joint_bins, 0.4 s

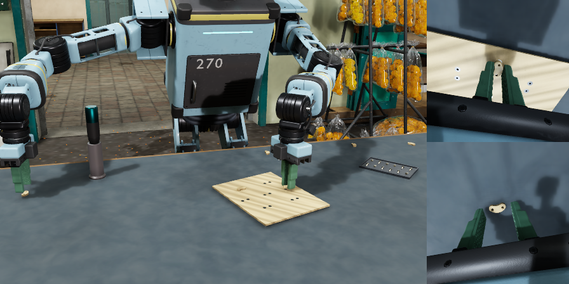R joints 87 72 -76 63 88 -74 92, 463 -641 31, -1 0 -100, -98 21 1, 39. L joints 97 4 -82 50 72 -83 -28, 612 45 25, 0 0 -100, 96 28 0, 13. Torso joints 412. Base. Camera 1618 -414 513, -92 23 -32, 24 97 0

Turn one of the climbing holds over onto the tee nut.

128 128 128 128 128 128 128 89 128 127 125 129 124 129 131 23 128 128 128 128
